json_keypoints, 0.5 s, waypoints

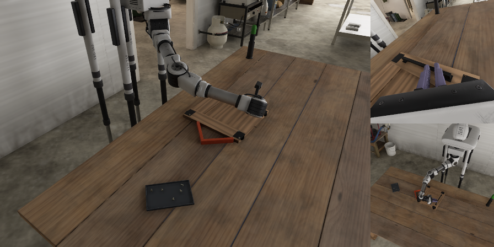R 770 -25 48, -45 78 -43, 87 50 1, 12. Base. Camera 1088 -1022 672, -44 66 -60, 83 56 0
{"arm": {"points": [823.6, -119.1, 99.8, 755.9, -33.2, 47.9, 783.7, -17.2, 48.1]}, "base": [0.0, 0.0, 0.000]}

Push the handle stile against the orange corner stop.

{"arm": {"points": [827.6, -119.9, 91.3, 759.5, -35.2, 38.1, 787.1, -19.0, 38.0]}, "base": [0.0, -0.1, 0.000]}
